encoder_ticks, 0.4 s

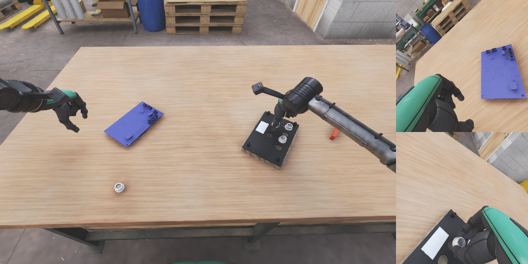R joints 45 48 -45 100 25 -78 64, 574 -283 53, 0 0 -100, 90 -44 0, 6, tips 15 31 125, 15 61 126, 6 44 65, -10 42 57, -22 41 52. L joints 59 78 -60 109 61 -52 32, 529 340 114, 0 -1 -100, -100 9 0, 24, tips 15 -20 125, 15 -74 125, 6 -43 74, -10 -40 66, -21 -39 60. Torso joints 230. Base. Head -1 42. Camera 143 -2 516, 64 -2 -77, -2 -100 0
2565,2596,1534,3181,2336,1155,2780,6,15,31,125,15,61,126,6,44,65,-10,42,57,-22,41,52,2723,2931,1363,3286,2747,1460,2410,24,15,-20,125,15,-74,125,6,-43,74,-10,-40,66,-21,-39,60,230,0,0,2048,2032,2525

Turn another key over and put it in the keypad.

2555,2586,1527,3163,2321,1174,2785,0,16,39,123,16,53,123,6,44,65,-11,42,57,-21,41,52,2723,2931,1363,3286,2747,1460,2410,24,16,-20,124,15,-74,125,6,-43,74,-10,-40,65,-21,-39,60,230,0,0,2048,2032,2525
